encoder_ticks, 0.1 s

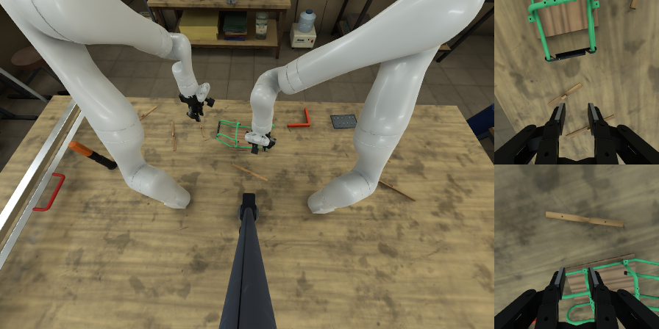R joints 26 25 -35 114 19 47 92, 282 -41 147, 0 -1 -100, 27 96 -1, 35. L joints 20 20 12 110 -5 51 96, 434 253 172, -2 0 -100, -98 22 2, 34. Camera -101 2 803, 41 1 -91, 3 -100 0
2348,2330,1652,3346,2265,2587,3096,35,2280,2276,2181,3299,1990,2631,3143,34

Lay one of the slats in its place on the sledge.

2453,2365,1694,3390,2304,2502,2951,34,2284,2350,2237,3307,1928,2554,3047,34
